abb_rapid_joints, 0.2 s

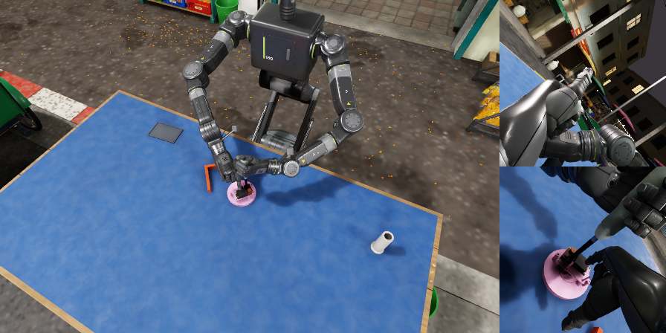R joints 79 12 -83 58 87 -46 -19, 618 43 68, 4 6 -100, 51 86 7, 69, tips 15 -10 124, 15 104 124, 6 43 74, -10 40 66, -21 39 59. L joints 62 34 -72 69 19 36 139, 615 55 238, -12 -97 22, -99 9 -14, 0, tips 68 -94 79, 21 -42 82, 6 -32 71, -11 -29 67, -28 -41 71. Torso joints 254. Base. Camera 1176 413 1065, -52 -27 -81, -45 89 -1
T_ROB_R: MoveAbsJ [78.6,11.7,-82.5,57.9,87.2,-45.8,-19.0], vmax, fine, tool0;
T_ROB_R: g_MoveTo 68.9;
T_ROB_R: Set_thumb [14.7,-10.3,123.6];
T_ROB_R: Set_index [15.0,104.0,124.0];
T_ROB_R: Set_middle [5.7,43.3,74.3];
T_ROB_R: Set_ring [-9.5,40.2,65.7];
T_ROB_R: Set_little [-21.3,39.4,59.2];
T_ROB_L: MoveAbsJ [62.3,34.1,-71.6,68.7,19.4,36.4,139.0], vmax, fine, tool0;
T_ROB_L: g_MoveTo 0.0;
T_ROB_L: Set_thumb [68.4,-93.7,78.6];
T_ROB_L: Set_index [21.2,-41.7,82.2];
T_ROB_L: Set_middle [5.6,-32.1,71.5];
T_ROB_L: Set_ring [-11.1,-29.4,67.4];
T_ROB_L: Set_little [-28.4,-41.4,71.4];
Set_torso [253.6];
Set_base [0.0,0.0,0.0];

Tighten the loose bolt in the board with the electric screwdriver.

T_ROB_R: MoveAbsJ [78.6,11.7,-82.5,58.0,87.1,-45.8,-18.9], vmax, fine, tool0;
T_ROB_R: g_MoveTo 69.1;
T_ROB_R: Set_thumb [14.8,-10.3,123.6];
T_ROB_R: Set_index [14.9,104.0,124.0];
T_ROB_R: Set_middle [5.7,43.3,74.4];
T_ROB_R: Set_ring [-9.5,40.4,65.7];
T_ROB_R: Set_little [-20.9,39.4,58.6];
T_ROB_L: MoveAbsJ [62.5,34.4,-71.6,69.0,19.4,36.3,139.1], vmax, fine, tool0;
T_ROB_L: Set_thumb [63.8,-95.6,79.7];
T_ROB_L: Set_index [21.3,-41.5,77.3];
T_ROB_L: Set_middle [5.6,-34.3,65.6];
T_ROB_L: Set_ring [-11.5,-31.6,61.6];
T_ROB_L: Set_little [-28.5,-41.4,70.0];
Set_base [-0.1,-0.1,0.0];
